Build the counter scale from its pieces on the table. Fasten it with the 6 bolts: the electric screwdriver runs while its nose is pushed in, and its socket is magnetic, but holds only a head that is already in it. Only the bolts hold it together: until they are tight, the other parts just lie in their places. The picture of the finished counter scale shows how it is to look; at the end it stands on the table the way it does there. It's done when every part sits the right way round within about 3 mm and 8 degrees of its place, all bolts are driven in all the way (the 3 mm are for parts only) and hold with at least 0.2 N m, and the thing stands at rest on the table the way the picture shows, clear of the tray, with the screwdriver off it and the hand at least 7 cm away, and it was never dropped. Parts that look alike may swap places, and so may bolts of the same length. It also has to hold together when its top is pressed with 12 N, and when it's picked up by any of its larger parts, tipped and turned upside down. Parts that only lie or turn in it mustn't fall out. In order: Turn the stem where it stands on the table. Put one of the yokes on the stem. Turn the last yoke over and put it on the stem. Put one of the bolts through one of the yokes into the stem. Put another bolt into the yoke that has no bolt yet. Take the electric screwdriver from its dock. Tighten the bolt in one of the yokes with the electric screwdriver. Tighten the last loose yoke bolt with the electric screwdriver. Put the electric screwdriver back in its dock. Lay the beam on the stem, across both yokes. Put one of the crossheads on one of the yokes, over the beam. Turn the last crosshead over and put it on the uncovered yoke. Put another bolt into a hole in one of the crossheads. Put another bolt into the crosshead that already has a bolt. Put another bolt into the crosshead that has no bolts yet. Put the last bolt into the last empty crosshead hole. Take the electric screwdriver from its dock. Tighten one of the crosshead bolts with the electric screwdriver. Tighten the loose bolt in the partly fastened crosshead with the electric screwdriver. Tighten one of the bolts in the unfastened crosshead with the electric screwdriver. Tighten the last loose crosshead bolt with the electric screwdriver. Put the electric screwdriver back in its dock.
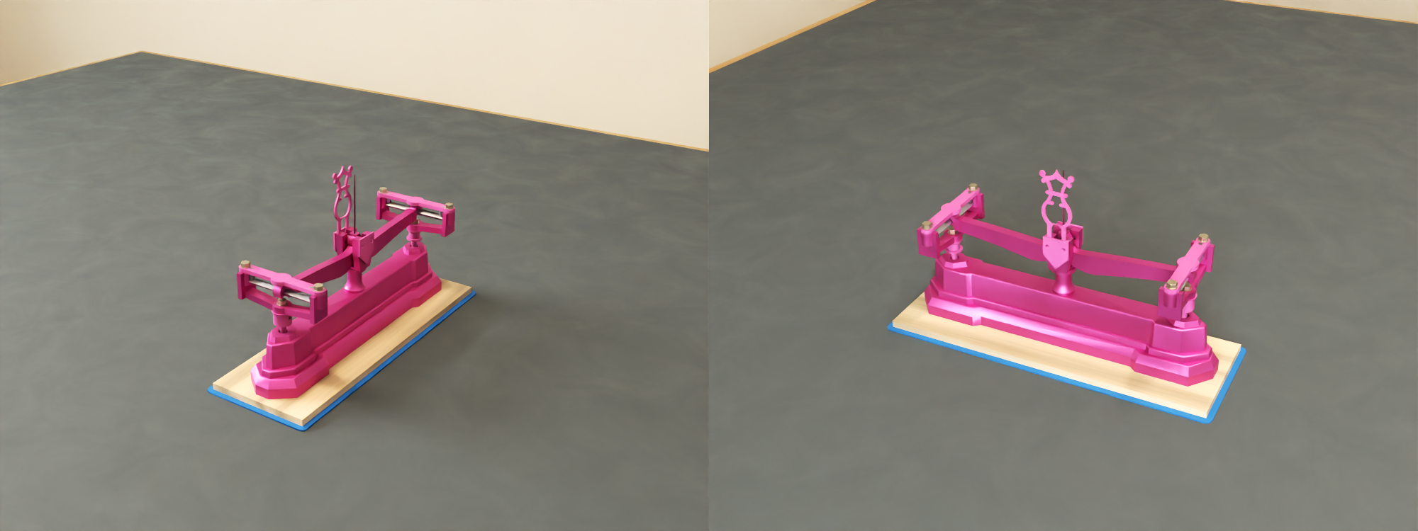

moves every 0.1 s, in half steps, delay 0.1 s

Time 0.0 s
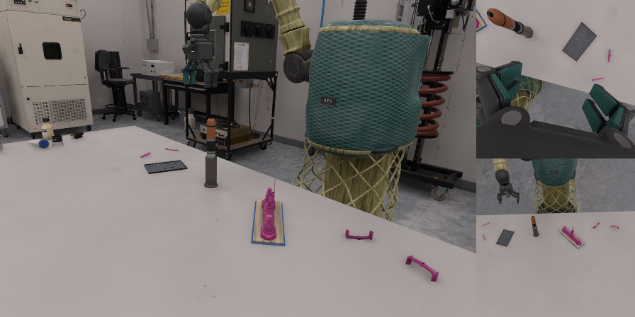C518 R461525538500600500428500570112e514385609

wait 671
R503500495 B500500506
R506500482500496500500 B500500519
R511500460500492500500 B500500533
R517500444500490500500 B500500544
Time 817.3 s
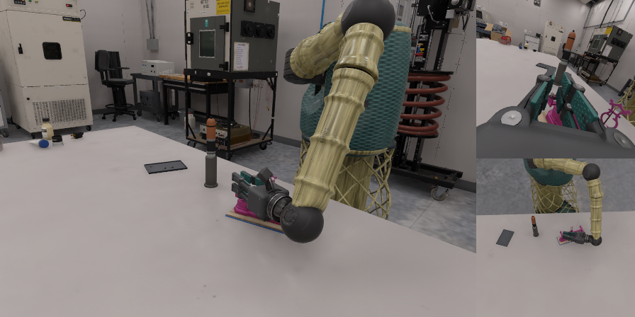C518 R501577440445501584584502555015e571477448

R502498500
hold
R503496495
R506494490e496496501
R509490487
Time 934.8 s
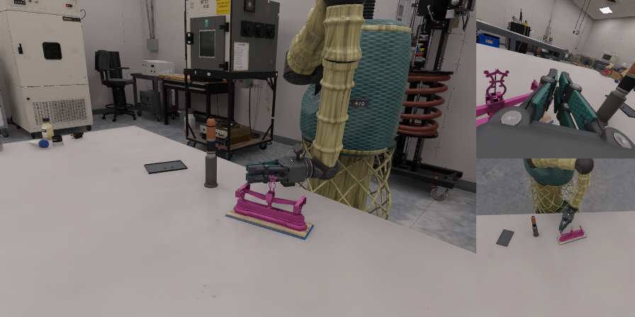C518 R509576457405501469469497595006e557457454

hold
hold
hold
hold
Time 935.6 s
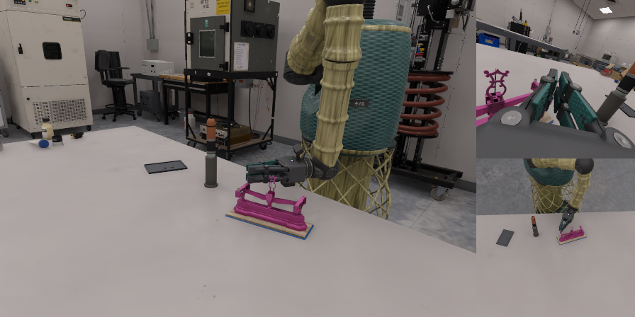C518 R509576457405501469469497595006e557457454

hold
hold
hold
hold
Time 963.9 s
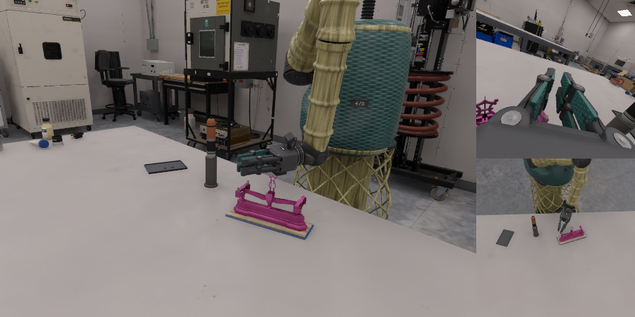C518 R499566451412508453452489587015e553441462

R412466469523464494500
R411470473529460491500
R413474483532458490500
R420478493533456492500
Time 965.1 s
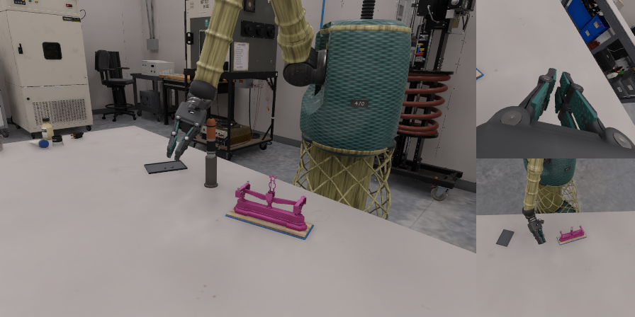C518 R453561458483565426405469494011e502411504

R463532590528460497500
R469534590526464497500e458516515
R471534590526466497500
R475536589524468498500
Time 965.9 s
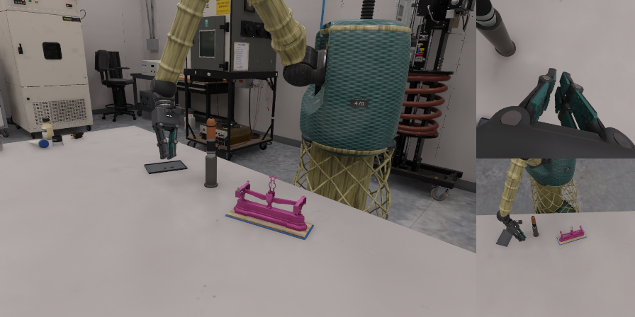C518 R439577498517588456423483438011e485423505

R477536590521472501500e474544478
R479538588521474501500
R481538579521476501500
R485538564519480501500
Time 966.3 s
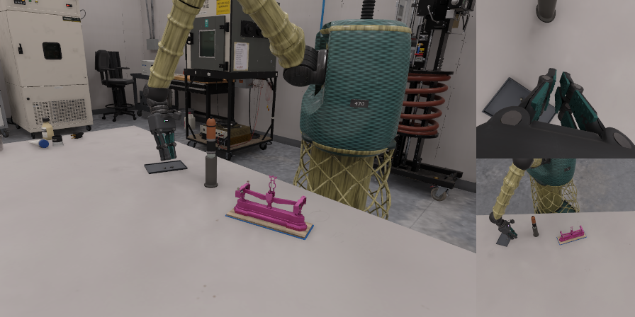C518 R434586518524594474438494422011e478433500

R488536544513486501500
R494528524508492500500
R499518511e491514496
R500510502
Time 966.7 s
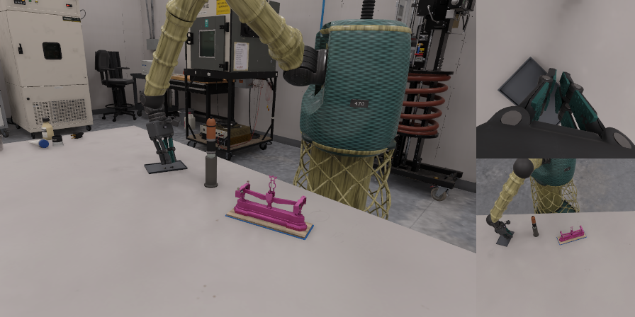C518 R432593526526595484446501416011e475440497

hold
hold
hold
hold
hold
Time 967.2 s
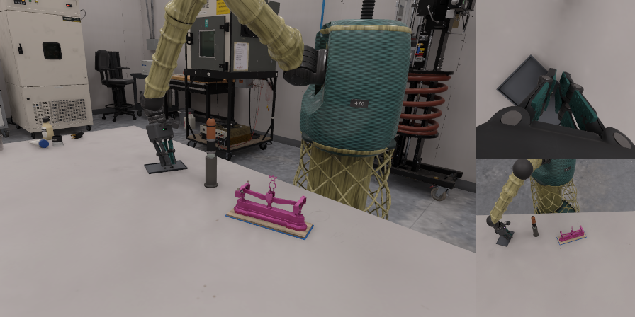C518 R432594527525595484446501416011e474440498

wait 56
R500500500
R500502500
R502506500
R502510500
R500510500
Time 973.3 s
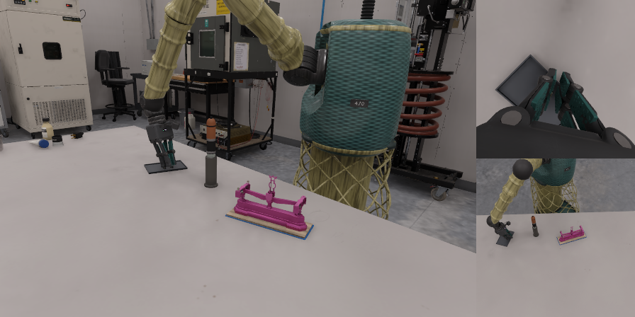C518 R432595527525595484446501416011e474441498

R500510500500498500500
R502508500
R502504500
hold
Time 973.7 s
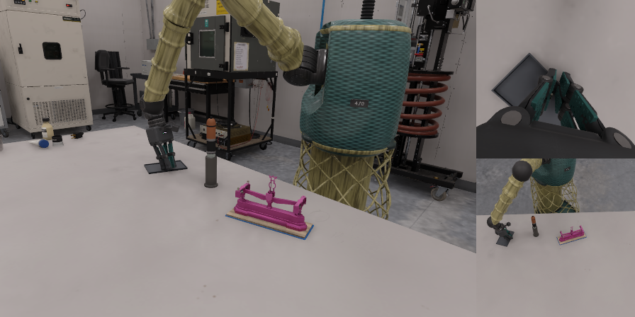C518 R431597527526595485446501416010e473442498

R502500500500500500490
hold
hold
hold
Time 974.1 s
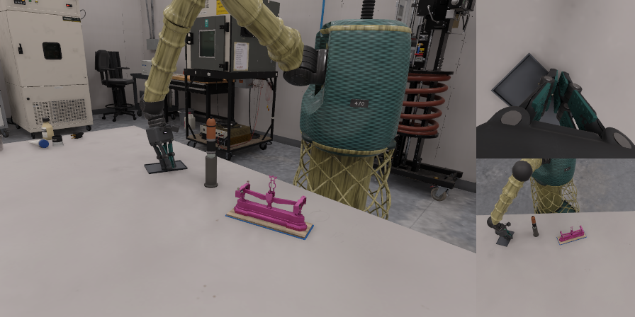C518 R432597526526595485446501416006e473442497

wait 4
R500496500
R502492500
R502488500
R502486500
R502486500
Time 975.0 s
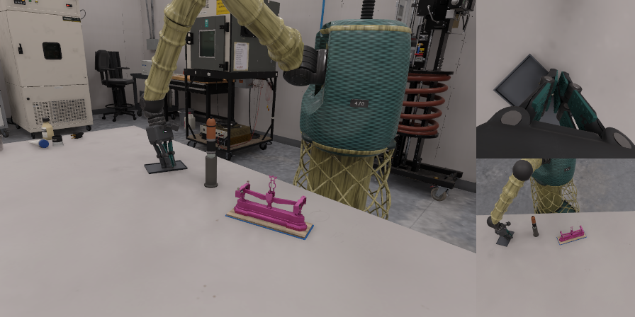C518 R432595526526595485446501416006e474441497

R500490500
R500496500
hold
hold
hold
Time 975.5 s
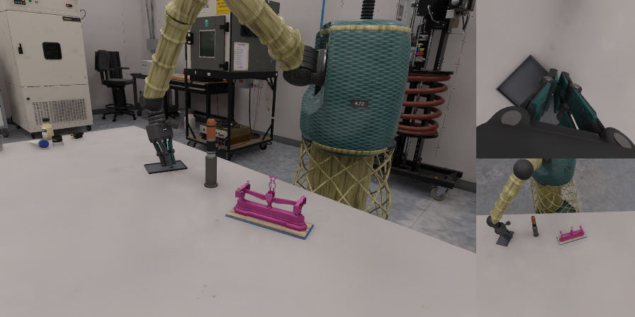C518 R432594526526595485446501416006e475440497

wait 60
R504494493
R511490485502500500500
R520480466503500497500
R530470447504500493500e547486467
R539462434504500491500
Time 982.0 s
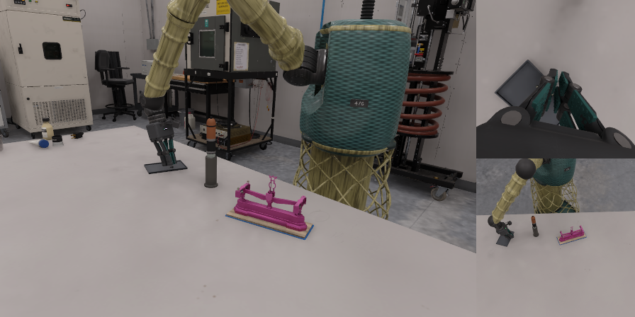C518 R435591521527595486446503416006e482438492

R544460429503502489500
R547458424503502489500
R548458422503502489500
R555458422501504487500
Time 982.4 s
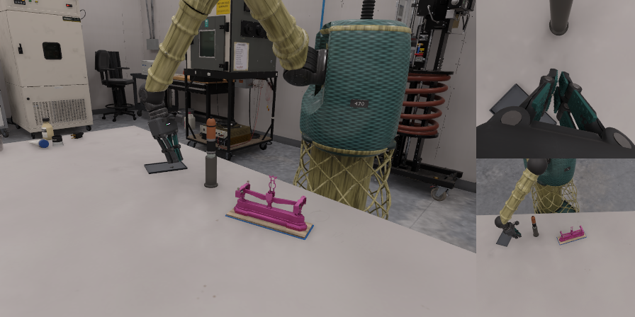C518 R444582505534593489446510417006e498434483

R559458425499506486500e554474486
R560458429499506486500
R563460430496506484500
R567460431494508485500
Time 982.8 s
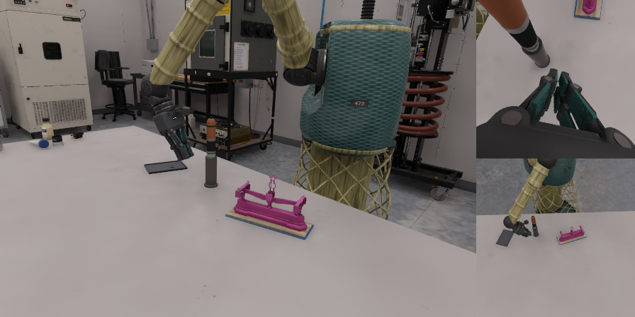C518 R457573489543590488444515419006e511429480

R570460433494510485500e539468509
R570464435492510484500
R571468437490512484500
R574472442489514482500
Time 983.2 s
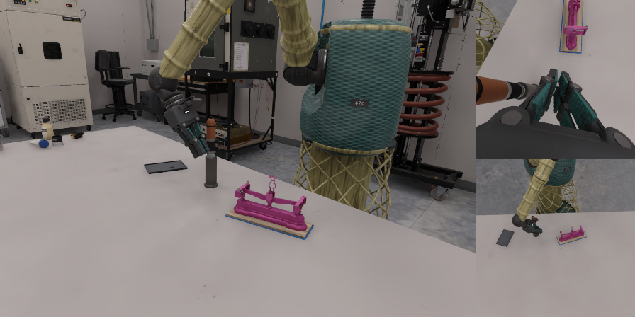C518 R473565474551584480440518422006e520422481

R581472444487514483500
R586474447483516484500
R588476449481518482500
R589480451477518481500
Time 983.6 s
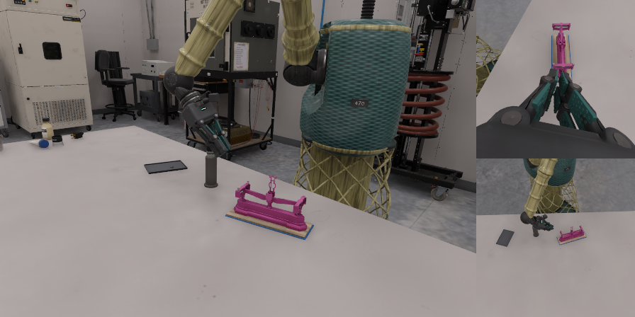C518 R491559462558574466434519427006e525416485

R585482454475520482500
R587488459473520482500
R592492462466520482500
R592500464460520479500
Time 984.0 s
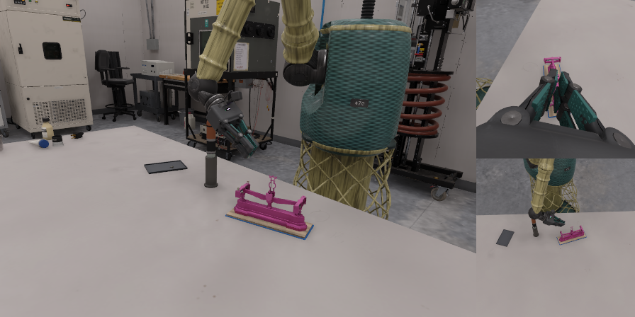C518 R511556452561558445426515434006e520412491

R589510469455520478500
R582522475453518479500
R575532477449514480500
R561538480450512482500
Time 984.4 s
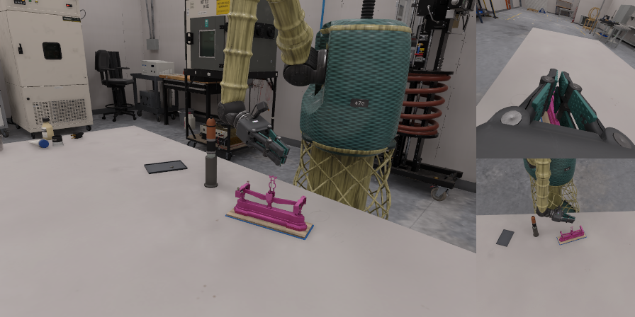C518 R530559445559526423420506441006e499428487

R547544482452510483500e398656456
R533542485462506487500e400646480
R516538492473504492500e422614495
R506530499484502496500
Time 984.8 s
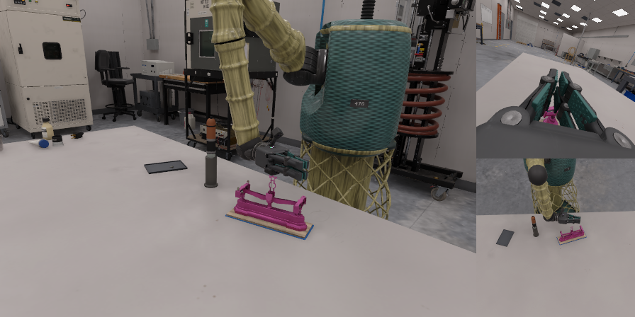C518 R540568441555494416416498445006e480457481

R504520499
R501510498
R500504500
hold
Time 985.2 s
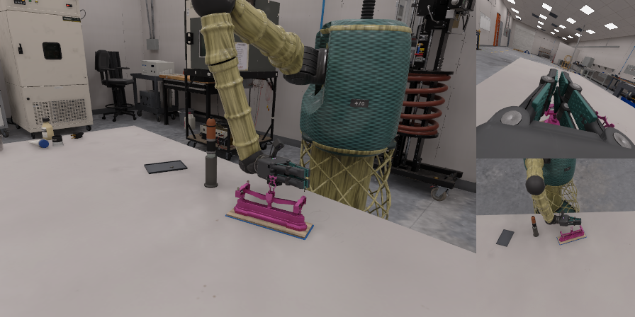C518 R540572441554490417416497446006e478462480

hold
R502500500
hold
hold
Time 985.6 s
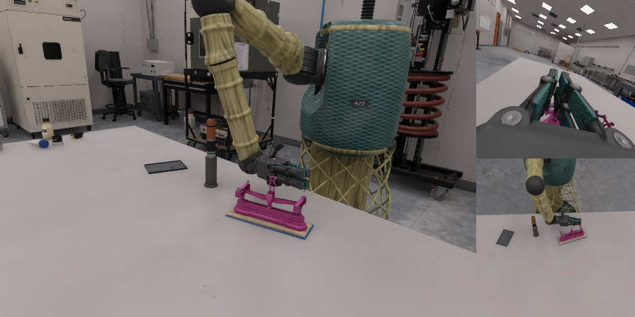C518 R540572441554490417416497446006e478462480

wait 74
R500500500
R500502500
R500506500
R502508501
R502508501
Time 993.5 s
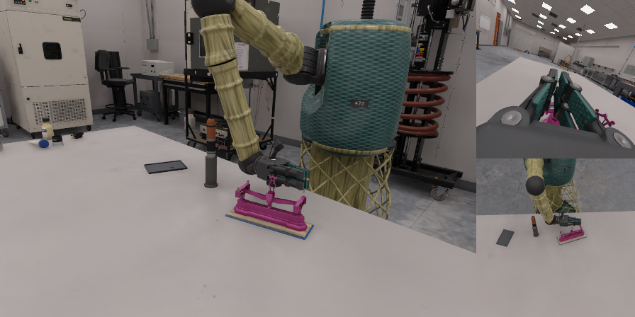C518 R540573441554490417416497446006e478463479

R500508502
R500506502498500500500
hold
R502502500
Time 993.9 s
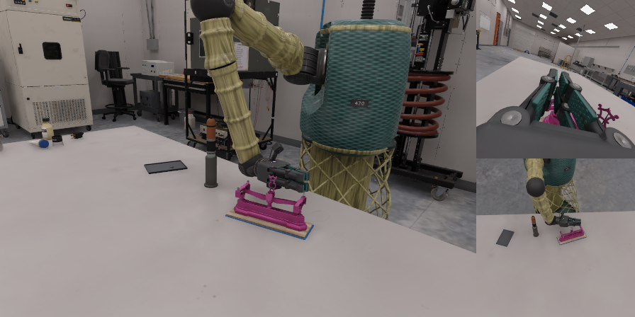C518 R540575441554489417416496446006e478465479

R502500500
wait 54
R500500500
hold
R500502500
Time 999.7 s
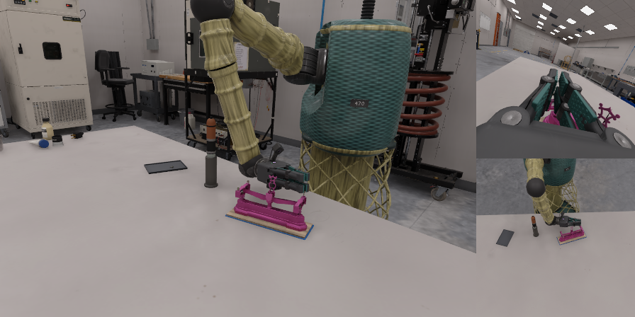C518 R540575441554489417416496446006e478465478

hold
R500502500
hold
R502502500
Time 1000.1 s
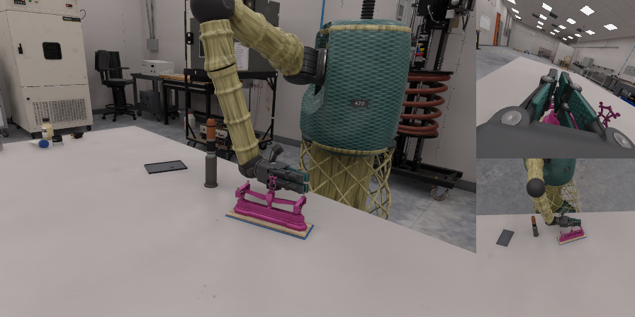C518 R540575441554489417416496446006e478466478

R502502500
R502504500
hold
R500502500
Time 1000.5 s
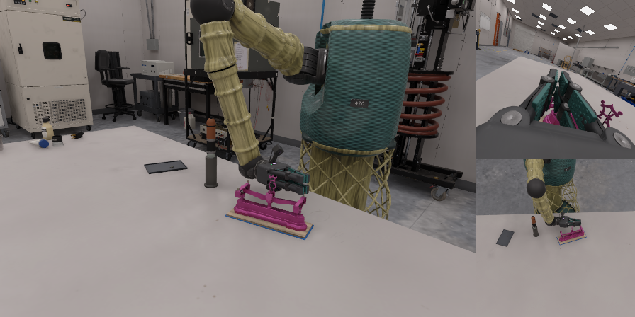C518 R541576441554489417416496446006e478467478

R500502500
R500504500
hold
R500502500
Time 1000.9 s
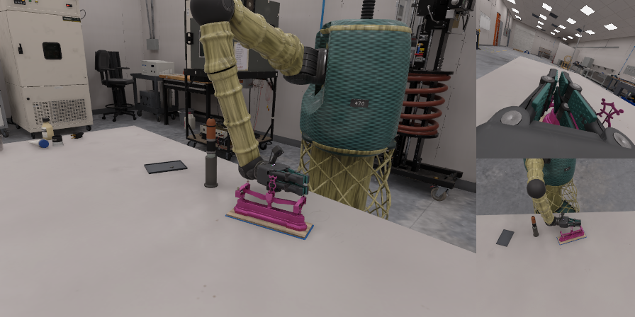C518 R540577441554489417416496446006e478467478

hold
hold
hold
hold
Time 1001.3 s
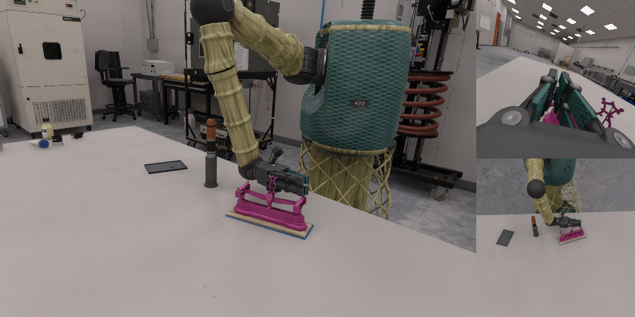C518 R540577441554489417416496446006e478467478

hold
hold
hold
hold
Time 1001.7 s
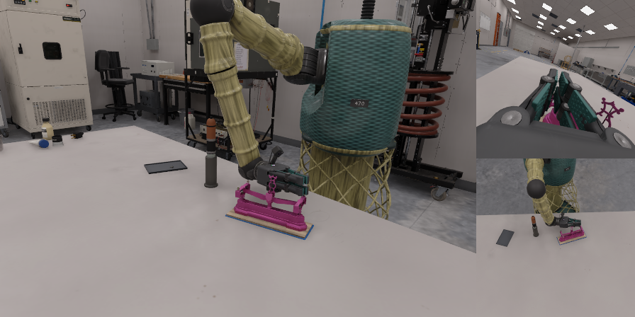C518 R540577441554489417416496446006e478467478

hold
hold
hold
hold
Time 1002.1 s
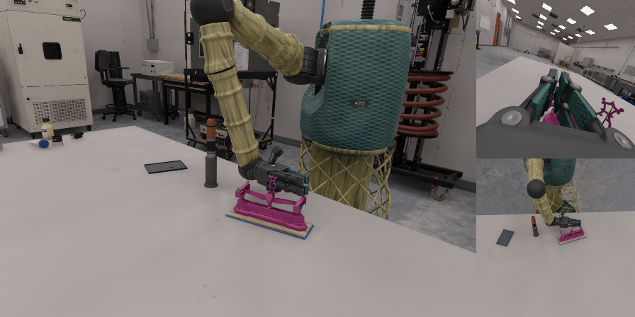C518 R540577441554489417416496446006e478467478

hold
hold
hold
hold
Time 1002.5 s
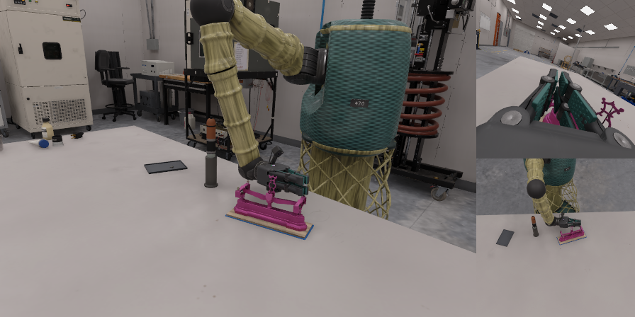C518 R540577441554489417416496446006e478467478

hold
hold
hold
hold
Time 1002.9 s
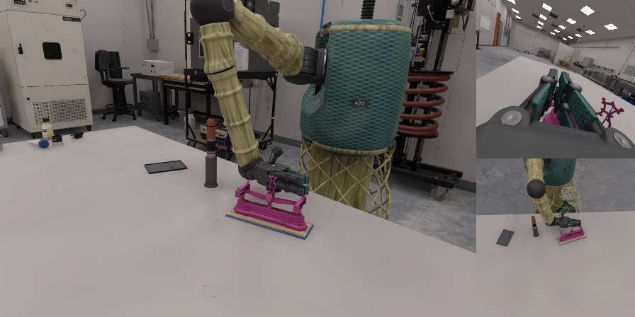C518 R540577441554489417416496446006e478467478

hold
hold
hold
hold
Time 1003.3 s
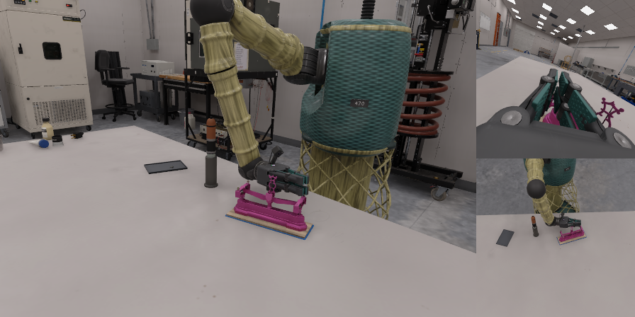C518 R540577441554489417416496446006e478467478

hold
hold
hold
hold
